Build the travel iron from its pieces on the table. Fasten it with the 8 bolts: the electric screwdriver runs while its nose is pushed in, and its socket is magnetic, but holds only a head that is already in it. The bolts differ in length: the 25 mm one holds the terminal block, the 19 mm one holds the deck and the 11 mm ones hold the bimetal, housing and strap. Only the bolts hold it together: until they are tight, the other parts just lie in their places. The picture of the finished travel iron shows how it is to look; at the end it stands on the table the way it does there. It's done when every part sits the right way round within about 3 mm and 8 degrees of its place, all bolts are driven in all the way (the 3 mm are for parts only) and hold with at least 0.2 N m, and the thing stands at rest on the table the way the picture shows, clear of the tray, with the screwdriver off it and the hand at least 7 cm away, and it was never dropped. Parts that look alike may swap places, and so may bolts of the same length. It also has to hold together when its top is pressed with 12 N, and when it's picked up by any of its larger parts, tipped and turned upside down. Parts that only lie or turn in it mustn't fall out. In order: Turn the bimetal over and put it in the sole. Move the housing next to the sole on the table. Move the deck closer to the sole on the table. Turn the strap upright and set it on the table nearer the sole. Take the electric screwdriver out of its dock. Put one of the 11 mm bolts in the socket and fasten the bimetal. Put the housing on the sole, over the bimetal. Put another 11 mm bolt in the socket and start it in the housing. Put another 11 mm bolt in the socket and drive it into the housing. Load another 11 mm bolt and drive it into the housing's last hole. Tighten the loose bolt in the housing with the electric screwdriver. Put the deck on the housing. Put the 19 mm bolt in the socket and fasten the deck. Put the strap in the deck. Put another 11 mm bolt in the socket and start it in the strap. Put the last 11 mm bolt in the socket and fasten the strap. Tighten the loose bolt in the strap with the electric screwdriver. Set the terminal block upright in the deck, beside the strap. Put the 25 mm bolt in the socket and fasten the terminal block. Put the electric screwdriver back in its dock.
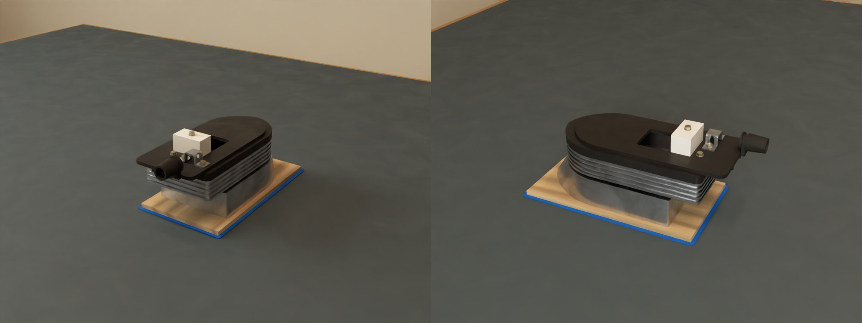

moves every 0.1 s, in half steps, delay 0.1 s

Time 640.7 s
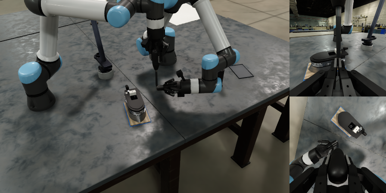C538 R507644508499600500418499557035 L509687508401507508508500600002

R501500494
R503500495
R505500497
R504500499498492500500
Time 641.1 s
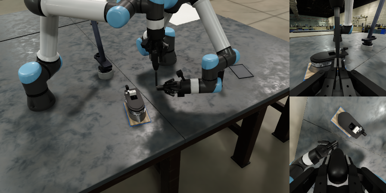C538 R507644508499600501418498557035 L509687508401507508508500600002

R504500501498482500500 L498498500
R503498503498466498500
R501500504498448498500
R500500502499438496500
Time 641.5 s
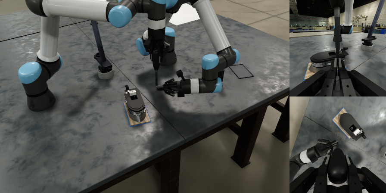C538 R507644508497600500411497545035 L509687508401507508508500600002

R500500500501436496500
R502498500500436498500
R502498500500436498500
R502498500500436498500
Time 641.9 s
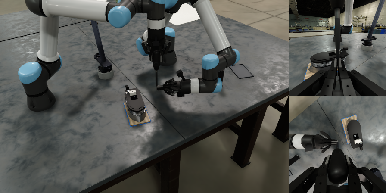C538 R507644508498600499400498498035 L509687508401507508508500600002

R504498501500438498500
R504498501500438498500
R502498500500436498500
R502498502501440496500
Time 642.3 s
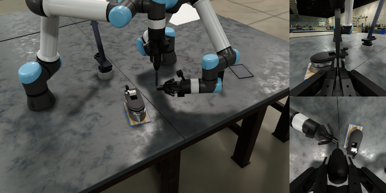C538 R508645508498600499413497452035 L509687508401507508508500600002

R502498502501448496500
R502500500500476498500
R500500498500508498500
R500500498500516498500
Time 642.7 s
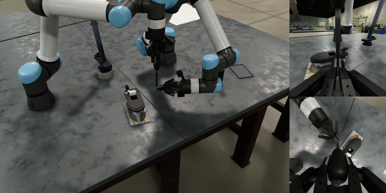C538 R508645508498600499433498426035 L510687508401507508508500600002

hold
hold
R500498500
hold
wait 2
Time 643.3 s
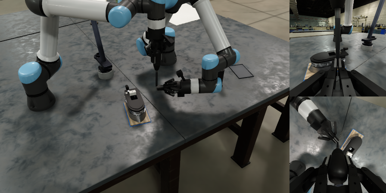C538 R508645508498600499429498430035 L509687508401507508508500600002

hold
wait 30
L500502500500500500514
L500502500500500500510
R500500500500500498500 L500500500
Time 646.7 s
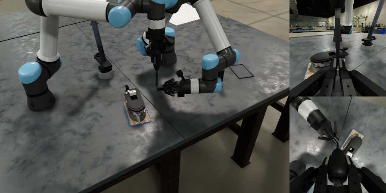C538 R508645508498600499429498430035 L509687508401507508508500600020

hold
R500498500
hold
R500490500 L509498498
R500474500 L526498495
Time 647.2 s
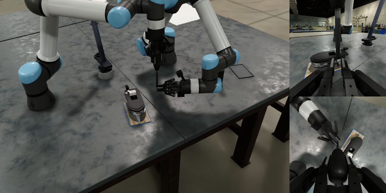C538 R508645508499600499429499430035 L509687508401507508508500600016

R489470502 L544498495498500498500
R471480502 L556500496499502494500
R451490501 L558498499498500483500
R432498501 L550492505497500467500
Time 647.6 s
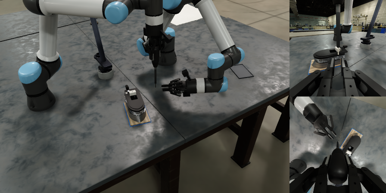C538 R505640508499600499429499430035 L518687507401509508508500600016

R420500503 L541488507496500454500
R415500506 L537488508496500446500
R418500508 L537486508495500441500
R427502506 L538486506495500441500
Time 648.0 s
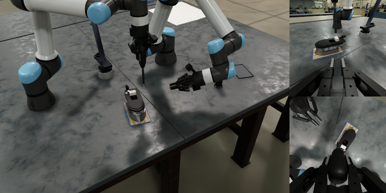C538 R486640509500600499429499430035 L529684509410544507508500600016

R448508503 L537486508494500443500
R469516503 L537484510495500441500
R485516501 L537486508495500441500
R496506501498500500500 L539486507495502441500
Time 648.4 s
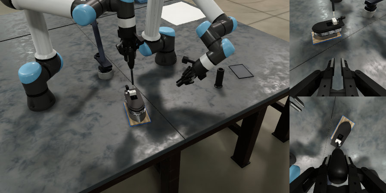C538 R476643510500600499429499430035 L537682510432573505508501600016

L539486509495502441500
L537486508495500441500
L535484508496500446500
L529484508496500452500
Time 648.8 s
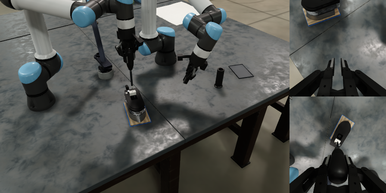C538 R475644510500600498429499430035 L545679512468595502509500600016

L521486509497500460500
L515492505496500470500
L510496502498500481500
hold
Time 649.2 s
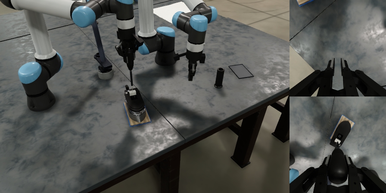C538 R475644510500600498429499430035 L551676514496600500509501600016

hold
L500500500
hold
hold
hold
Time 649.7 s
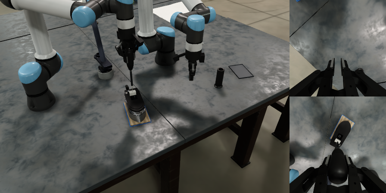C538 R475644510500600498429499430035 L551676514499600500509500600016

hold
hold
hold
hold
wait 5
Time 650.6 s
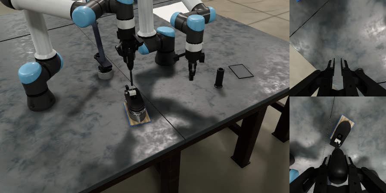C538 R475644510500600498429499430035 L551676514499600500509500600016

hold
hold
hold
hold
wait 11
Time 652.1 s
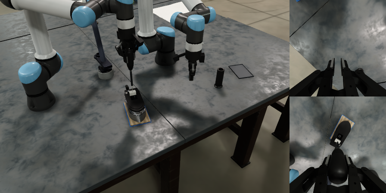C538 R475644510500600498429499430035 L551676514499600500509500600016

hold
hold
hold
hold
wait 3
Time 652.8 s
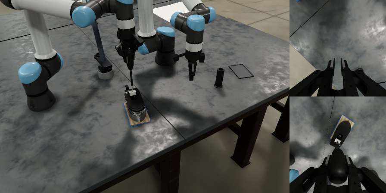C538 R475644510500600498429499430035 L551676514499600500509500600016

hold
hold
hold
R500502500
R500508500
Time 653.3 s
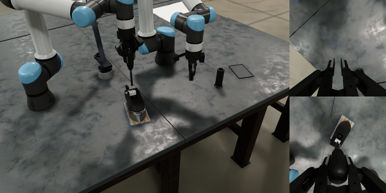C538 R475644510500600498429499430035 L551676514499600500509500600016

R498510500
R498510502
R500508502
R500508502
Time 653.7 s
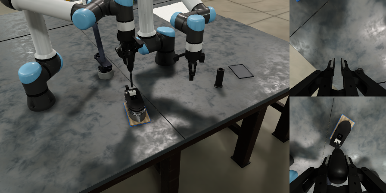C538 R475647510500600498429499430035 L551676514499600500509500600016

R498506502
R498506500
R500508500
R500510500
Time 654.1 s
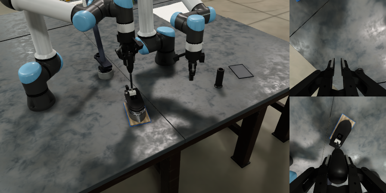C538 R475648510500600498429499430035 L551676514499600500509500600016

R500510500
R500508500
R500508502
R500508502
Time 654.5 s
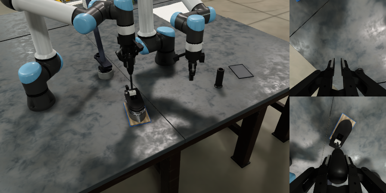C538 R475651510500600498429499430035 L551676514499600500509500600016

R500506500
R500498500
hold
hold
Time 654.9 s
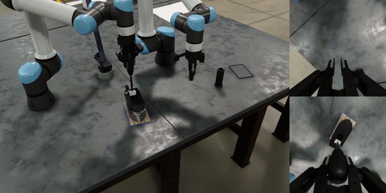C538 R475652510500600498429499430035 L551676514499600500509500600016

hold
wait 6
R500500498
R502502498
hold
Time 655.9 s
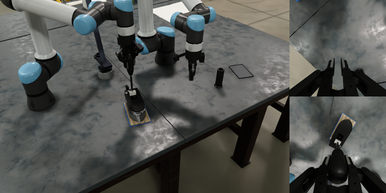C538 R475652510500600498429499430035 L551676514499600500509500600016

R502502502
hold
R499502504
R497502503
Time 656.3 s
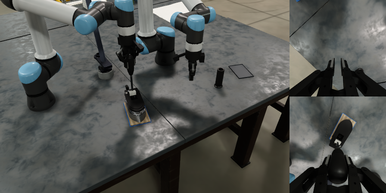C538 R475652511500600498429498430035 L551676514499600500509500600016

R495502503
R496502499
R497502495
hold
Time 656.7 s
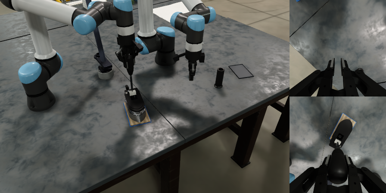C538 R475652511500600498429499430035 L551676514499600500509500600016

R501502496
R503502497
R505502497
hold
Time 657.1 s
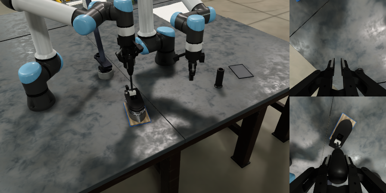C538 R475652510500600499429499430035 L551676514499600500509500600016

R502502502
hold
R500500500
R500500500
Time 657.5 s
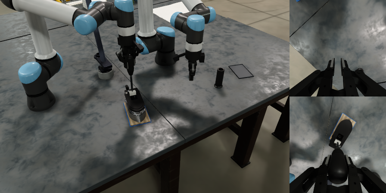C538 R475652510499600498429498430035 L551676514499600500509500600016

hold
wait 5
R500502500
R500506500
hold
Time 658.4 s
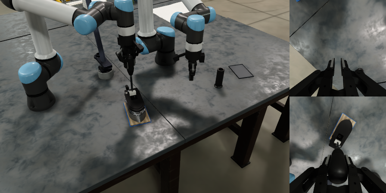C538 R475652510499600498429498430035 L551676514499600500509500600016

R500506498
R500508498
hold
hold
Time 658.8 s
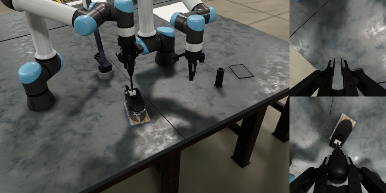C538 R475652510499600499429499430035 L551676514499600500509500600016

R498508500
hold
R500508500
hold
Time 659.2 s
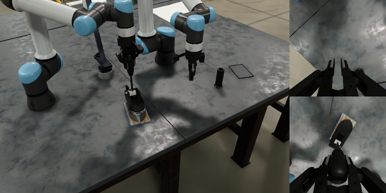C538 R475653510500600499429499430035 L551676514499600500509500600016

R500508500
hold
R500508500
R500510500
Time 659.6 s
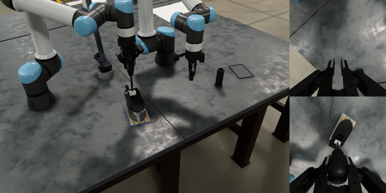C538 R475653510500600499429499430035 L551676514499600500509500600016

hold
hold
hold
hold
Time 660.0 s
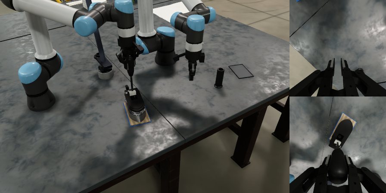C538 R475653510499600499429499430035 L551676514499600500509500600016

hold
hold
hold
R498508500
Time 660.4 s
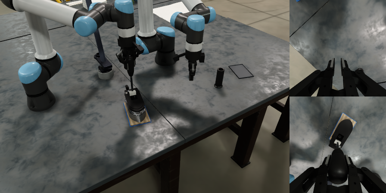C538 R475653510499600499429499430035 L551676514499600500509500600016

hold
hold
R500510500
hold
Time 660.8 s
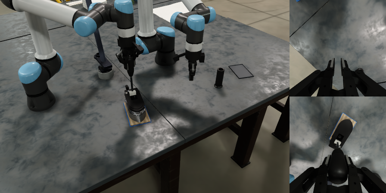C538 R475653510500600499429499430035 L551676514499600500509500600016

hold
hold
hold
hold
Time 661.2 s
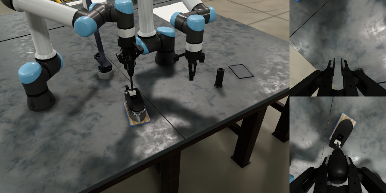C538 R475654510500600499429499430035 L551676514499600500509500600016

hold
R500510500
hold
hold
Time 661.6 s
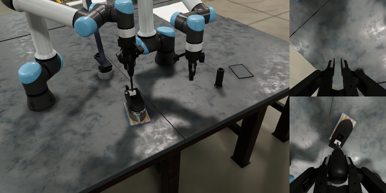C538 R475654510499600499429499430035 L551676514499600500509500600016

hold
hold
hold
hold
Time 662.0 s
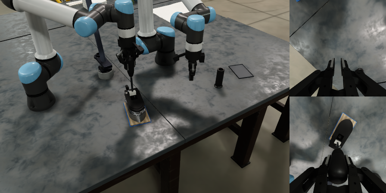C538 R475654510499600499429499430035 L551676514499600500509500600016

R498510500
hold
hold
hold
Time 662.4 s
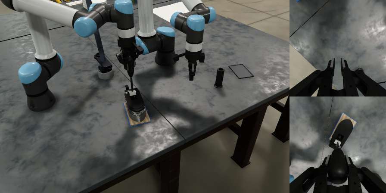C538 R475654510500600499429499430035 L551676514499600500509500600016

hold
hold
hold
hold
